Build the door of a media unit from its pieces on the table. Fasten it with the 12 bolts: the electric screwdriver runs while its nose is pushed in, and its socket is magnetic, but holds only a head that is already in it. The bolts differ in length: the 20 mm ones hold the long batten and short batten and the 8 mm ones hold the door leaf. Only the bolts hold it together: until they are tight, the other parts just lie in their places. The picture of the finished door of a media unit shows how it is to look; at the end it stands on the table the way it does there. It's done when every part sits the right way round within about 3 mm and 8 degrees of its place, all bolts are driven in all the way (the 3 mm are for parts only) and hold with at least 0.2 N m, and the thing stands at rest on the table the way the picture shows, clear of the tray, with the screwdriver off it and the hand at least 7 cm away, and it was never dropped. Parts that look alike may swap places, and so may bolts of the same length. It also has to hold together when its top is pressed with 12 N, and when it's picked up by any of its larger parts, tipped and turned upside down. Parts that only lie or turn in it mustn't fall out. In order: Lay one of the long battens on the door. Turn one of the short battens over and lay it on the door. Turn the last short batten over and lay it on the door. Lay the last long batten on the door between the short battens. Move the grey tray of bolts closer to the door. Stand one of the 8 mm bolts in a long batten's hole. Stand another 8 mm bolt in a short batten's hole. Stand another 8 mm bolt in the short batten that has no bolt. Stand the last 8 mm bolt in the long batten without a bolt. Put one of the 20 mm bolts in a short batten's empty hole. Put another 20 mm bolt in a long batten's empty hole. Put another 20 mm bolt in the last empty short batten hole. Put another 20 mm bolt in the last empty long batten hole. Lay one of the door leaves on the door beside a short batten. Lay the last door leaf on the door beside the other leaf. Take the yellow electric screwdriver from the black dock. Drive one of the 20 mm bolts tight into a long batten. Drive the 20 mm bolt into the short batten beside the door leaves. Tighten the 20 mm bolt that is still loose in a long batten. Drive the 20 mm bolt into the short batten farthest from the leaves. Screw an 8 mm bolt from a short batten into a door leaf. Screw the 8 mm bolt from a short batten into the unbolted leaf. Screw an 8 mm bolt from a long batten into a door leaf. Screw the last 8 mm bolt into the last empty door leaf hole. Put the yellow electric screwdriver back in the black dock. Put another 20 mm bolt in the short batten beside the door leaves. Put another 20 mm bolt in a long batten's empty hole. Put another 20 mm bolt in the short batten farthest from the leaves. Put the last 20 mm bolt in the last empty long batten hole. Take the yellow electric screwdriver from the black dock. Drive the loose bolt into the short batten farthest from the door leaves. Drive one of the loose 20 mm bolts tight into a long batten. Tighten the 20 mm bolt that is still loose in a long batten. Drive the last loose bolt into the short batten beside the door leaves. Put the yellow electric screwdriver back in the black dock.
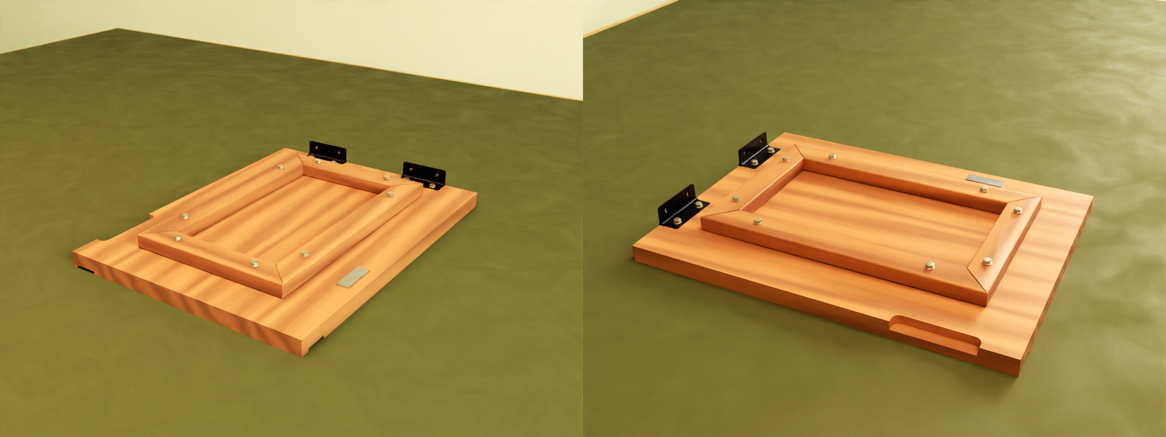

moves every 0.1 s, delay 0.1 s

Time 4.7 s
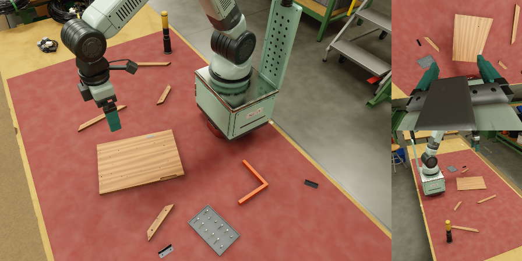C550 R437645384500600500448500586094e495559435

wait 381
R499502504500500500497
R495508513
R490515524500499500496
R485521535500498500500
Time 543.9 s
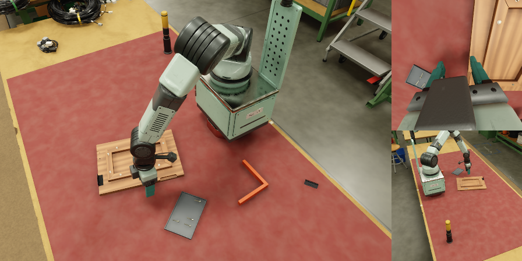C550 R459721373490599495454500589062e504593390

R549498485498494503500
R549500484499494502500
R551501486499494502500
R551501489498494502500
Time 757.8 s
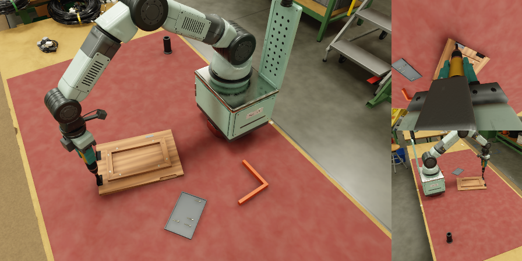C550 R410691383499600499421499562032e464587426

R502501501
R501502500
hold
R500501501
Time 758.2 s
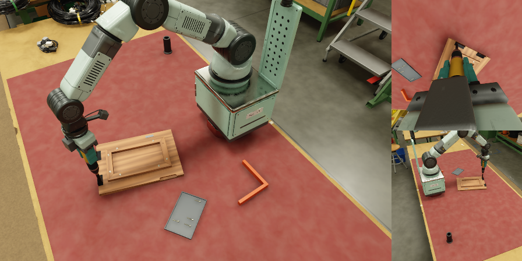C550 R410692383498600499421499562032e464587426

R501502501
hold
hold
hold
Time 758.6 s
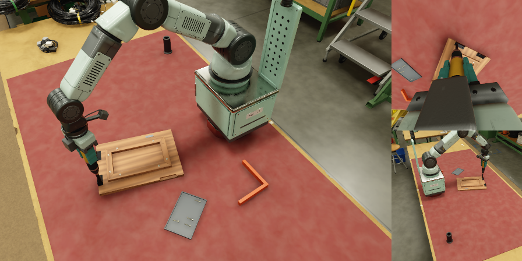C550 R410692383498600499421499562032e464587426

hold
hold
hold
hold
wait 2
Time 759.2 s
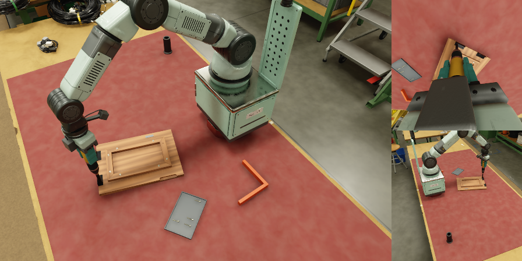C550 R410692383498600499421499562032e464587426

hold
hold
hold
hold
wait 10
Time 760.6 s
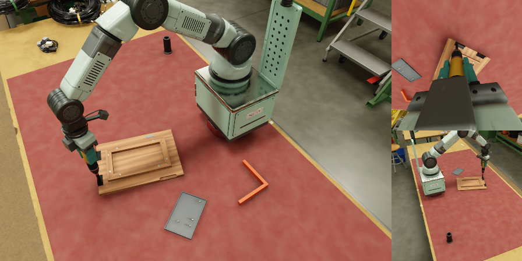C550 R410692383498600499421499562032e464587426

hold
hold
hold
hold
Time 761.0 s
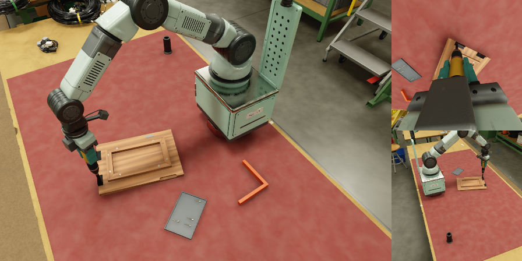C550 R410692383498600499421499562032e464587426

hold
hold
hold
hold
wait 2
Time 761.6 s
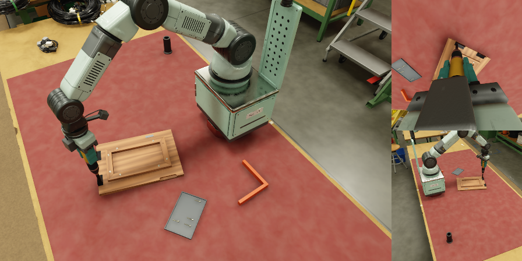C550 R410692383498600499421499562032e464587426

hold
hold
hold
hold
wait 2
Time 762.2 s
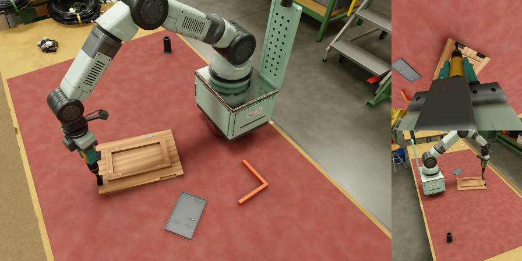C550 R410692383498600499421499562032e464587426

hold
hold
hold
hold
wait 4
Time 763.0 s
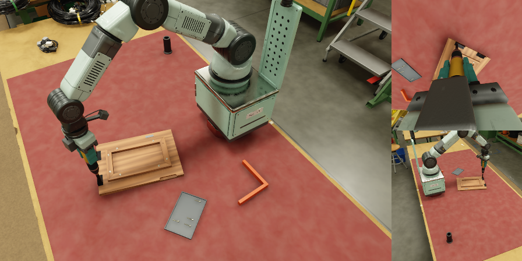C550 R410692383498600499421499562032e464587426

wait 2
R500503500
R499504500
hold
R500503500
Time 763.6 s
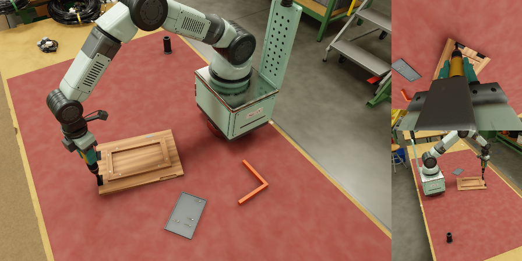C550 R410692383499600499421500561032e464588426

R501504500
hold
hold
hold
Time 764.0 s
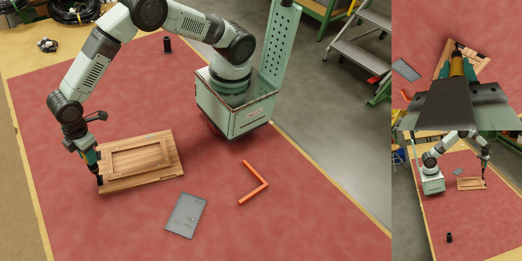C550 R410693383499600499421499562032e464588425

R500504500
hold
hold
hold
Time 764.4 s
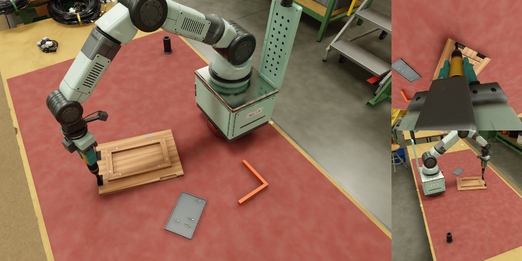C550 R410693383499600499421499561032e463588425

R500504500
hold
hold
R501504500
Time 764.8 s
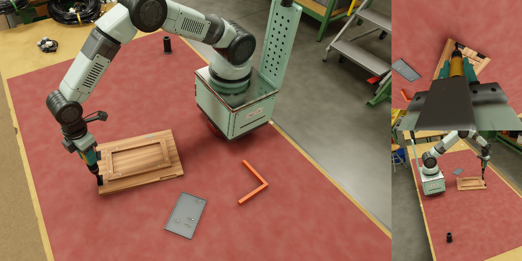C550 R410693383499600499421500561032e463589425

hold
hold
hold
hold
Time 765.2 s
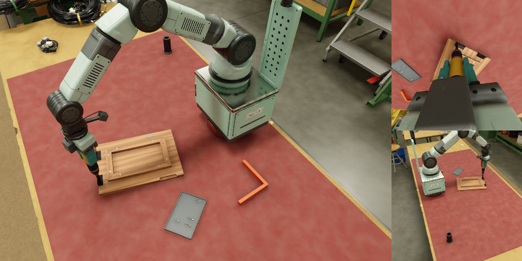C550 R410693383499600499421499562032e463588425

hold
hold
R500504500
hold
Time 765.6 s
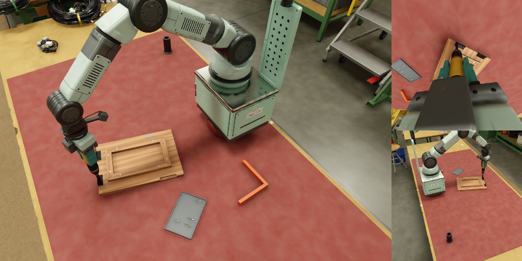C550 R410693383499600499421499561032e463589425

hold
hold
hold
R501504501
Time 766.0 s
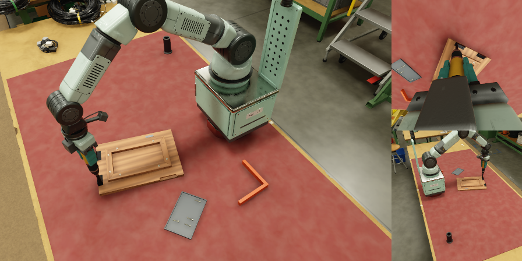C550 R410693383499600499421499561032e463589425

hold
hold
hold
R500504500
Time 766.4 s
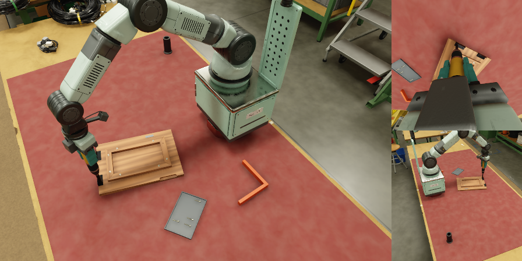C550 R410694383498600499421500561032e463588426

hold
hold
hold
R501504500
